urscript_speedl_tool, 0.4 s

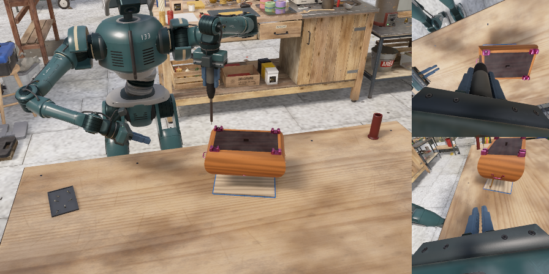R -244 815 1304, 83 50 24, 34 -11 -93, 8. L 2 606 1346, 0 100 0, 93 0 -37, 32. Base. Camera 994, -1 53 85, 100 3 0

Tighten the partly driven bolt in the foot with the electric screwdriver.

speedl(in_tool([-0.196, 0.007, -0.126, 0.12, -0.67, -0.21]), a=5) # right
rq_move(235) # right
speedl(in_tool([0.004, 0.045, 0.018, 0.00, 0.00, 0.00]), a=5) # left
rq_move(255) # left
set_base([0.000, 0.000, 0.000])
